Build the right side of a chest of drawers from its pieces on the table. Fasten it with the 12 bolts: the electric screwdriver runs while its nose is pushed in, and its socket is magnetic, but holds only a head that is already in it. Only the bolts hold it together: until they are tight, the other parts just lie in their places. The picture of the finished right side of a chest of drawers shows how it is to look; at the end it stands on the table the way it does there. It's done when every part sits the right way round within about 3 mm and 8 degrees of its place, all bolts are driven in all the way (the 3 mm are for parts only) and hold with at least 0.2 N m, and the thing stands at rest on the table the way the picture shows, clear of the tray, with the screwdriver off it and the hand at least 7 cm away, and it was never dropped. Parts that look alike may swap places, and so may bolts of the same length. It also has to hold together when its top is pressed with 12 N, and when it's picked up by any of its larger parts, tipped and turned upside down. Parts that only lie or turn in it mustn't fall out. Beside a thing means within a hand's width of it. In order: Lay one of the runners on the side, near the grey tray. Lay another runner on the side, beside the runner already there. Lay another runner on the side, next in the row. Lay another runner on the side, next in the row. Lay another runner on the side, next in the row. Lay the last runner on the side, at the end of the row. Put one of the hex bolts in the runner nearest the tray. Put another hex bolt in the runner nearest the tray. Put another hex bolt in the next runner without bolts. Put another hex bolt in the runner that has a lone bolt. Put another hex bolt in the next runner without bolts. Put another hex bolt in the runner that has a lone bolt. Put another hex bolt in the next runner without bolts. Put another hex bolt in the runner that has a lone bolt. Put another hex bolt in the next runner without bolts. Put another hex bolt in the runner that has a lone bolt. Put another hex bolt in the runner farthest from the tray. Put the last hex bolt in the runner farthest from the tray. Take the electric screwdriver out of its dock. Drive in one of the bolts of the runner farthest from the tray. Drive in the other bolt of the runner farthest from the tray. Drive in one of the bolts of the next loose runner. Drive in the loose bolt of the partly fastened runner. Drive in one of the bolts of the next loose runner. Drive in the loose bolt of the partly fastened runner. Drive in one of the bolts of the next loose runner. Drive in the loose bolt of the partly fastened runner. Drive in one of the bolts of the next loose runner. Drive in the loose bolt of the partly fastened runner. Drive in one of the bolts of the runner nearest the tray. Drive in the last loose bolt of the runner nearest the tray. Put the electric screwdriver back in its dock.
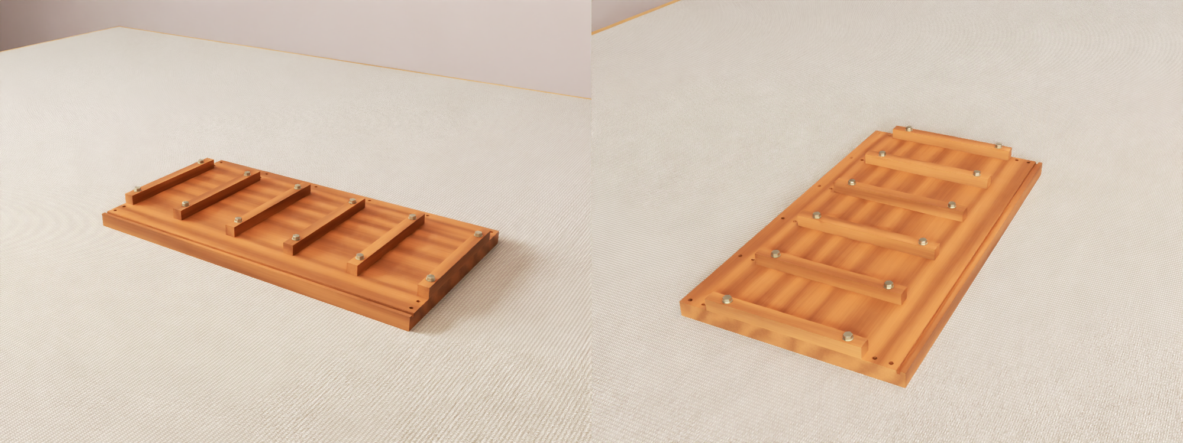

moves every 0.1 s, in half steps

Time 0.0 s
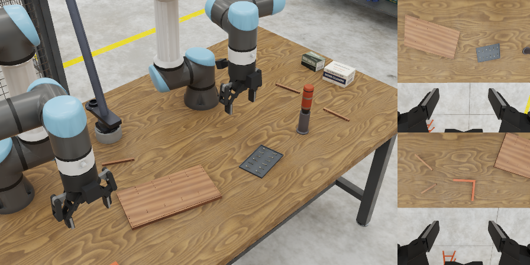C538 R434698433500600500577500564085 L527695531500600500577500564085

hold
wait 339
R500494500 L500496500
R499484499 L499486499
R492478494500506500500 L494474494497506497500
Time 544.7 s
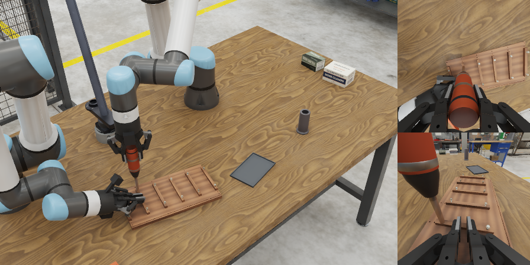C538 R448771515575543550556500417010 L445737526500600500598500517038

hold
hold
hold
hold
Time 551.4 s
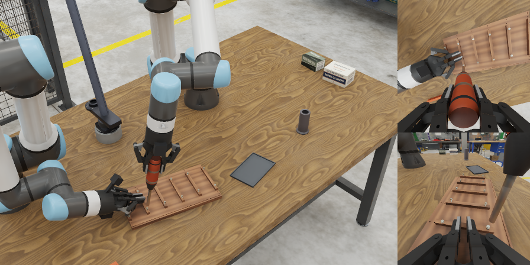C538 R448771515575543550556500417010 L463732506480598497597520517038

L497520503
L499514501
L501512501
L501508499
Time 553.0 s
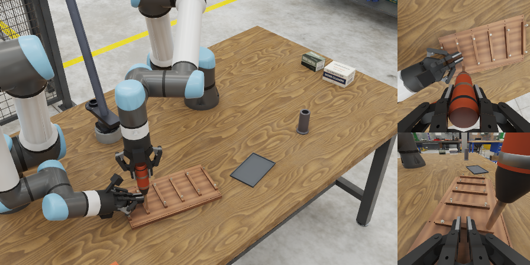C538 R448771515575543550556500417010 L454736505501600500598499517038

hold
L499510501499502501500
hold
L500510503
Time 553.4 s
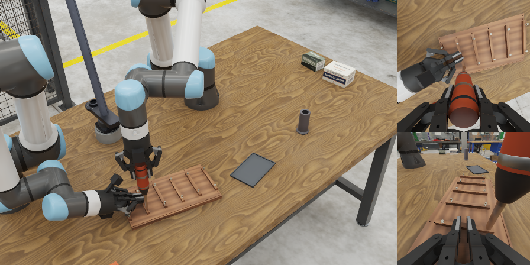C538 R448771515575543550556500417010 L454736505501600499599499516037

L500510503
hold
L500510500
hold
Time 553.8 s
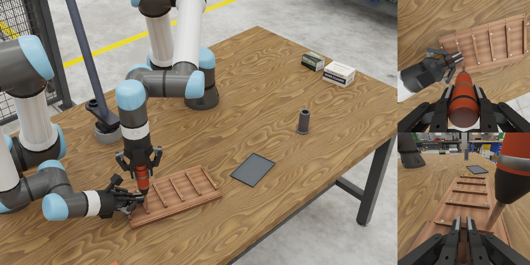C538 R448771515575543550556500417010 L454736505501600499599500516037

L500512500
hold
hold
L500512503
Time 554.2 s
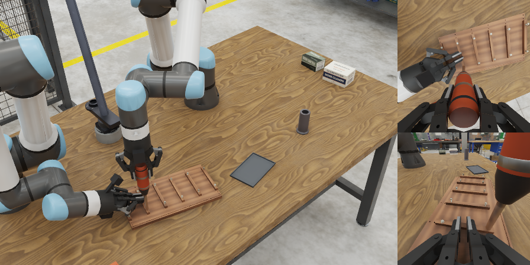C538 R448771515575543550556500417010 L454736505500600499599500516037

hold
hold
hold
L500512500
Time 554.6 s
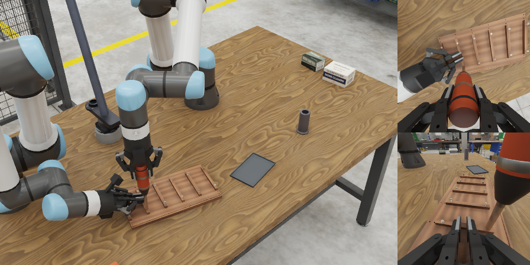C538 R448771515575543550556500417010 L454736505500600499599500516037

hold
hold
L500512503
hold
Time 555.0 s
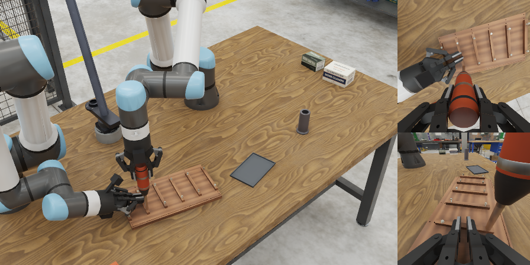C538 R448771515575543550556500417010 L454736505500600499599500516037

L500512500
L500512500
hold
hold
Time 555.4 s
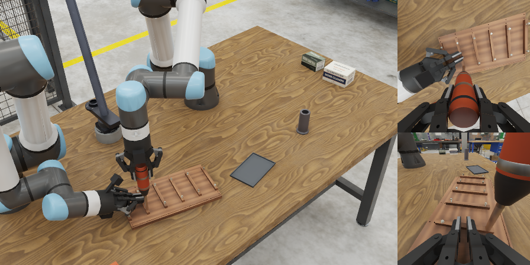C538 R448771515575543550556500417010 L454737505500600499599500516037

L501514501
hold
hold
hold
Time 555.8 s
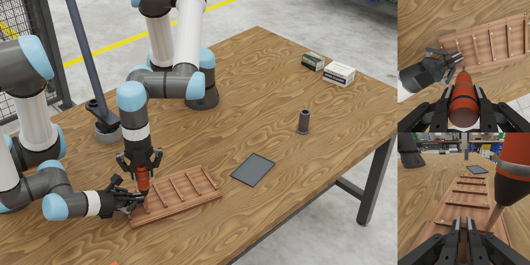C538 R448771515575543550556500417010 L454737505500600499599500516037

hold
hold
hold
hold
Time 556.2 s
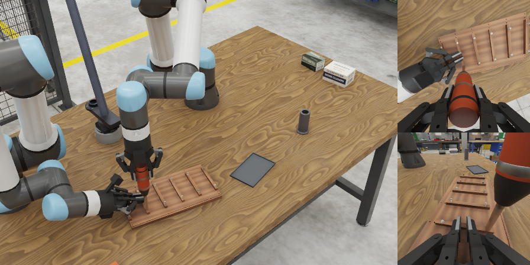C538 R448771515575543550556500417010 L454737505500600499599500516037

hold
hold
hold
hold
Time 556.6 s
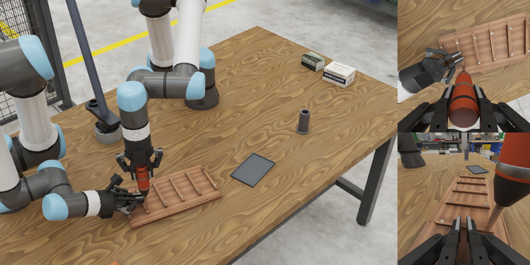C538 R448771515575543550556500417010 L454737505500600499599500517037

hold
hold
hold
hold
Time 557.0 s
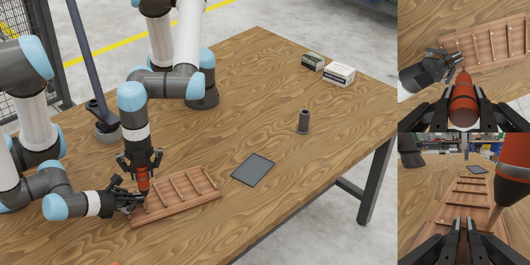C538 R448771515575543550556500417010 L454737505500600499599500516037

hold
hold
hold
hold
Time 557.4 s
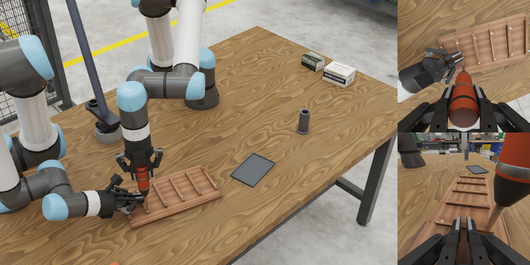C538 R448771515575543550556500417010 L454737505500600499599500516037

hold
hold
hold
hold
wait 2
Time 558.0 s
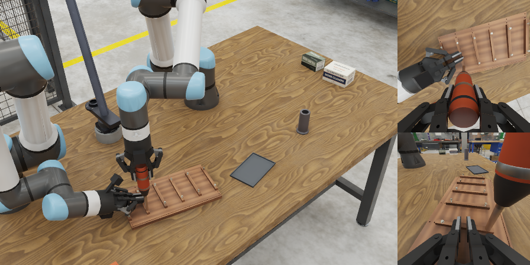C538 R448771515575544550556500417010 L454737505500600499599500516037

hold
hold
hold
hold
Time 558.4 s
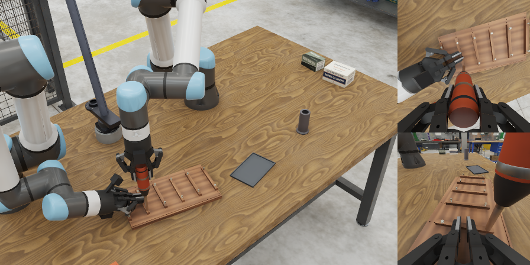C538 R448771515575543550556500417010 L454737505500600499599500516037

hold
hold
hold
hold
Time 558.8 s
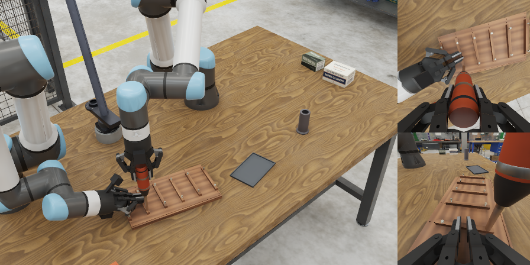C538 R448771515575543550556500417010 L454737505500600499599500516037

hold
hold
hold
hold
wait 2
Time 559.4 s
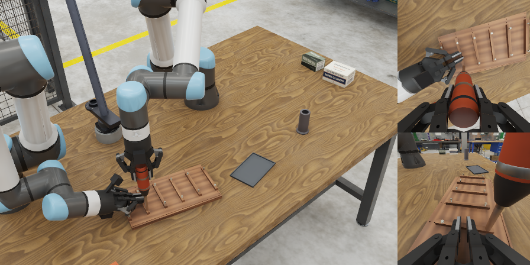C538 R448771515575543550556500417010 L454737505500600499599500516037

hold
hold
hold
hold
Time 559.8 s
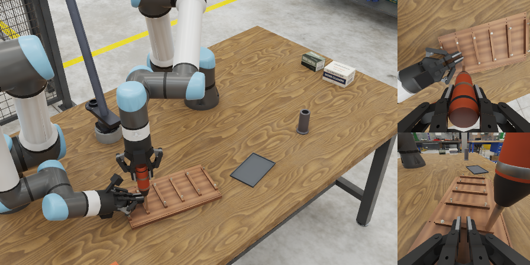C538 R448771515575543550556500417010 L454737505500600499599500516037

hold
hold
hold
hold
hold
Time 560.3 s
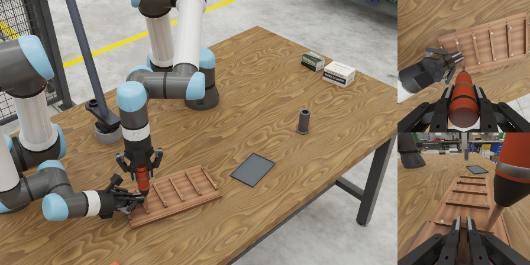C538 R448771515575543550556500417010 L454737505500600499599500516037

hold
hold
hold
hold
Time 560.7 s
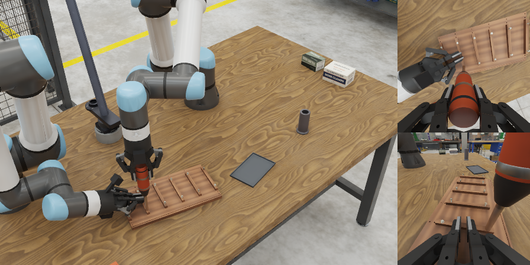C538 R448771515575543550556500417010 L454737505500600499599500516037

hold
hold
hold
hold
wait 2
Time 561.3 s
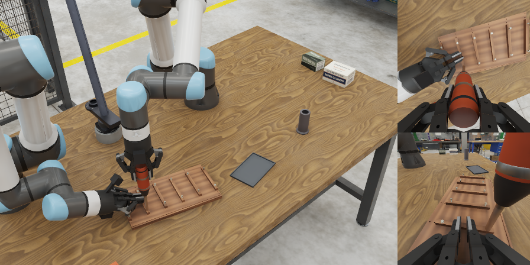C538 R448771515575543550556500417010 L454737505500600499599500516037

hold
hold
hold
hold
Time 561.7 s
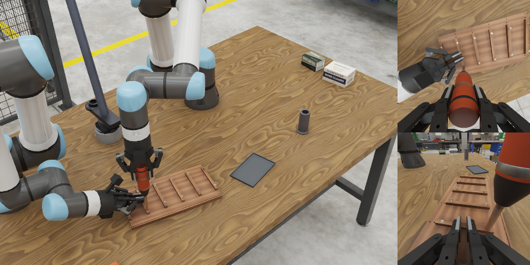C538 R448771515575543550556500417010 L454737505500600499599500516037

hold
hold
hold
hold
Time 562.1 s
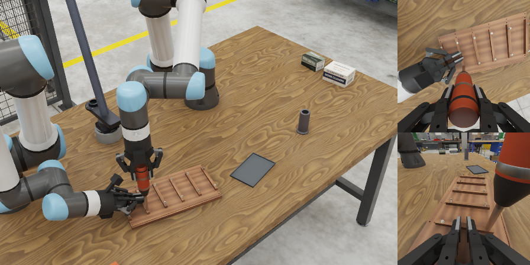C538 R448771515575543550556500417010 L454737505500600499599500516037

hold
hold
hold
hold
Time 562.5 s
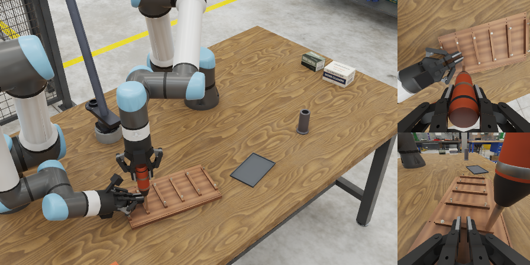C538 R448771515575543550555500417010 L454737505500600499599500516037

hold
hold
hold
hold
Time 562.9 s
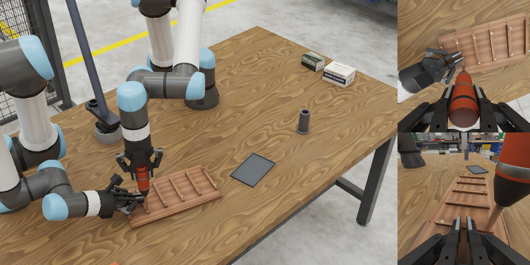C538 R448771515575543550555500417010 L454737505500600499599500516037

hold
L499506501
L499498501
L501484501
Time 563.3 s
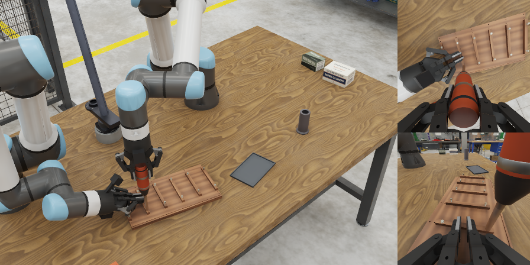C538 R448771515575543550556500417010 L454736505501600499599500516037

L503470503
R501502501 L517462506501500504500
R506492503 L538472510499500510500
R517490509500506503500 L556486514499500516500
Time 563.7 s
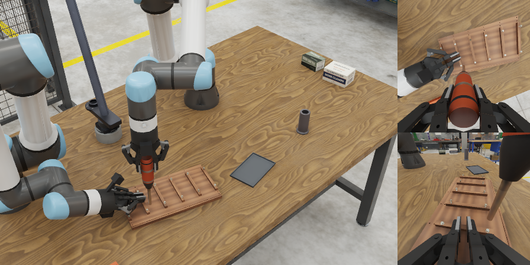C538 R449770515575544550555500417010 L460731507495600498599505516037

R534492514497512506500 L565488520497500517500
R547496521496516507500 L568488520497500517500
R551498526496520504500 L564490519497500514500
R545500523497518503500 L552494516500500511500
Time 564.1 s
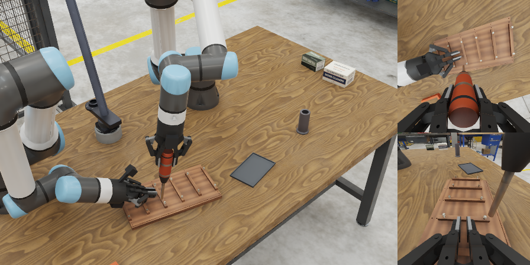C538 R458770520577550539544501410010 L474729511483599496597517516037

R530506513499512501500 L535494510500500508500
R516510504 L521496504
R507512501500504497500
R501510501 L501498501
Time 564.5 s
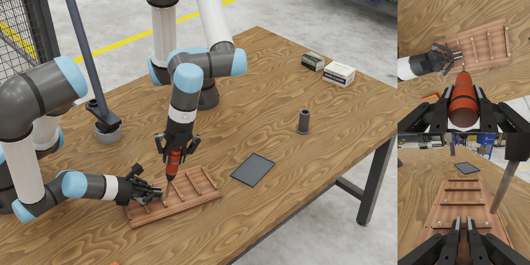C538 R462771521579550535540500409010 L477729512481598496597520516037

hold
R500506500501500501500 L500498500
hold
hold
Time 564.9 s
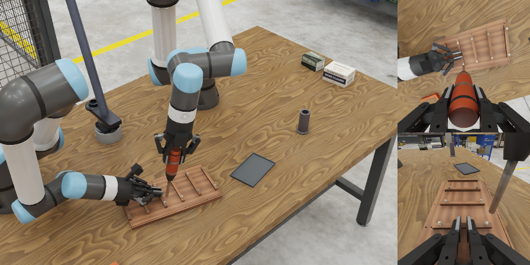C538 R462771521580549535540500408010 L477729512481598496597520516037

hold
hold
hold
hold
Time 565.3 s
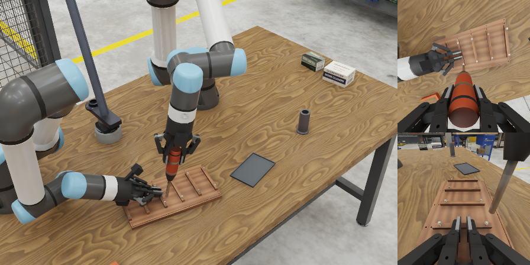C538 R462771521580549535540500408010 L477729512481598496597520516037

hold
hold
hold
hold
hold
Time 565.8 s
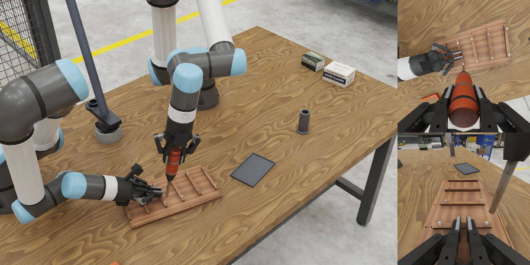C538 R462771521580549535540500408010 L477729512481598496597520516037

hold
hold
hold
hold
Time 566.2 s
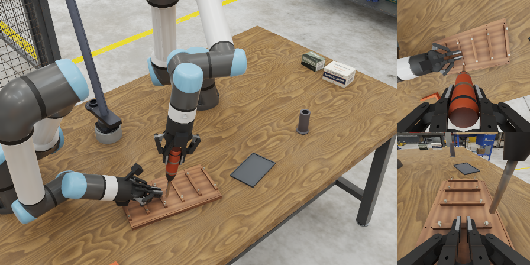C538 R462771521580549535540500408010 L477729512481598496597520516037

hold
hold
hold
hold
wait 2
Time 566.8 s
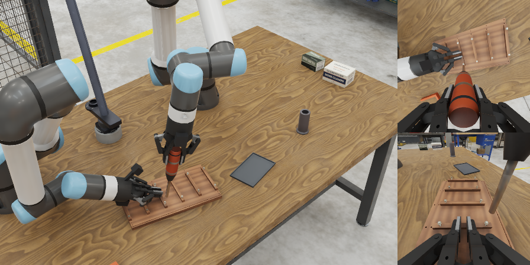C538 R462771521580549535540500408010 L477729512481598496597520516037

hold
hold
hold
hold
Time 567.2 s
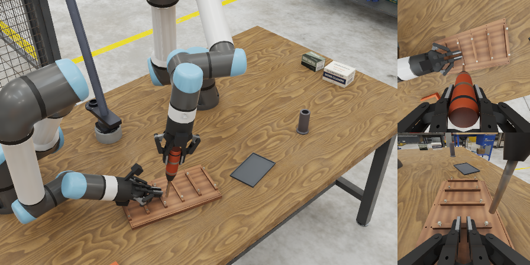C538 R462771521580549535540500408010 L477729512481598496597520516037

hold
hold
hold
hold
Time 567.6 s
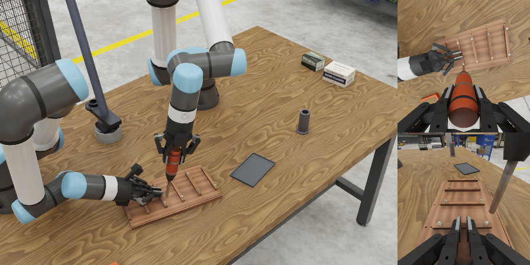C538 R462771521580549535540500408010 L477729512481598496597520516037

hold
hold
hold
hold
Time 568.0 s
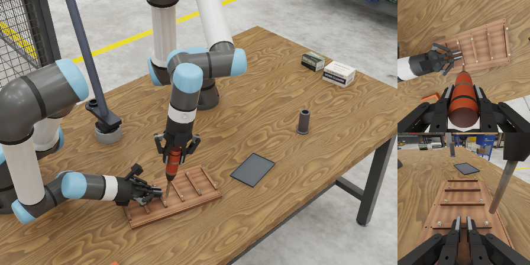C538 R462771521580549535540500408010 L477729512481598496597520516037

hold
hold
hold
hold
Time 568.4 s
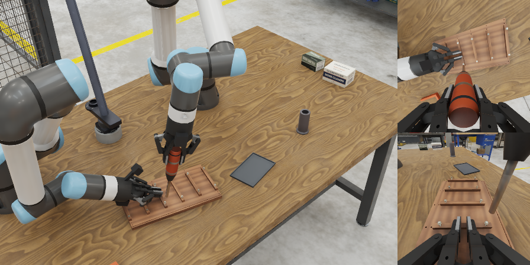C538 R462771521580549535540500408010 L477729512481598496597520516037

hold
hold
hold
hold
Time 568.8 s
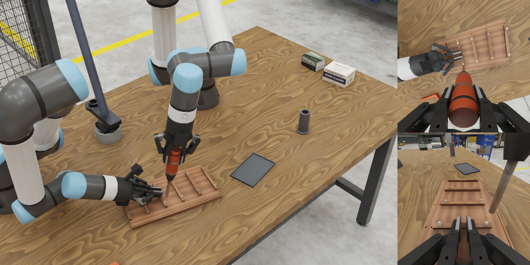C538 R462771521580549535540500408010 L477729512481598496597520516037

hold
hold
L500502500
L499508501
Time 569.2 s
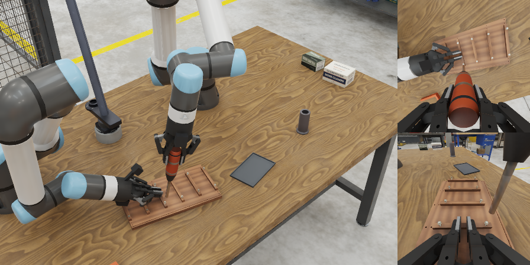C538 R462771521580549535540500408010 L477729512481598496597520516037

L496516501
L493522501
L496522501
L499516501499500501500
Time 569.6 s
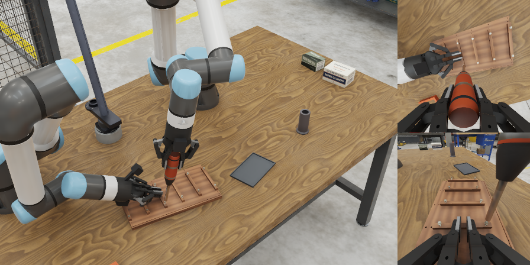C538 R462771521580549535540500408010 L476734512481598496597520516037

L500512500
L500508500
L499504501
L496504501
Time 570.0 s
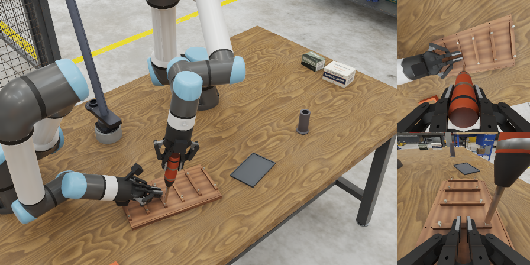C538 R462771521580549535540500408010 L476735512480598496597521516037

L494502500
L493504499
L487502499501500496500
L482500498501498490500
